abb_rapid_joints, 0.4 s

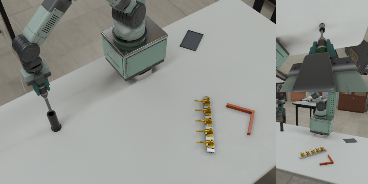R joints 69 30 -12 98 9 53 -85, 102 -514 289, 1 0 -100, -1 -100 0, 32. Camera 962 -649 1276, -50 35 -79, 57 82 0
MoveAbsJ [69.4,30.1,-12.3,97.8,8.6,52.9,-84.9], vmax, fine, tool0;
g_MoveTo 31.8;

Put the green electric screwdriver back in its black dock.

MoveAbsJ [69.5,31.4,-12.3,97.7,8.5,52.0,-85.0], vmax, fine, tool0;
g_MoveTo 22.0;
